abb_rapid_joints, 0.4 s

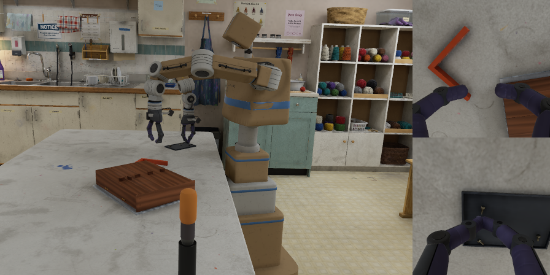R joints 88 29 -106 127 -78 -14 156, 274 -209 31, 0 0 -100, 86 51 0, 0, tips 0 -2 144, 0 4 145. L joints 105 8 -117 60 -72 25 72, 496 183 125, 0 -3 -100, -33 94 -3, 32, tips 0 24 130, 0 -24 131. Torso joints 459. Base. Camera 648 1717 506, -23 -95 -23, -97 23 3
T_ROB_R: MoveAbsJ [87.7,29.4,-106.3,127.3,-77.5,-14.1,156.1], vmax, fine, tool0;
T_ROB_R: g_MoveTo 0.0;
T_ROB_R: Set_thumb [0.0,-2.4,143.9];
T_ROB_R: Set_index [0.0,4.0,145.1];
T_ROB_L: MoveAbsJ [105.0,8.2,-117.4,60.4,-72.4,24.8,72.4], vmax, fine, tool0;
T_ROB_L: g_MoveTo 31.8;
T_ROB_L: Set_thumb [0.0,24.5,129.7];
T_ROB_L: Set_index [0.0,-23.9,130.5];
Set_torso [459.1];
Set_base [0.0,0.0,0.0];

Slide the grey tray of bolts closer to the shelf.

T_ROB_R: MoveAbsJ [94.6,35.6,-113.8,125.2,-70.4,-10.7,146.7], vmax, fine, tool0;
T_ROB_R: Set_thumb [0.0,21.3,128.2];
T_ROB_R: Set_index [0.0,-31.9,118.2];
T_ROB_L: MoveAbsJ [103.6,8.0,-117.8,59.9,-71.4,24.2,72.4], vmax, fine, tool0;
T_ROB_L: g_MoveTo 31.3;
T_ROB_L: Set_thumb [0.0,24.3,129.4];
T_ROB_L: Set_index [0.0,-24.0,130.4];
Set_torso [469.2];
Set_base [0.0,-0.1,0.0];
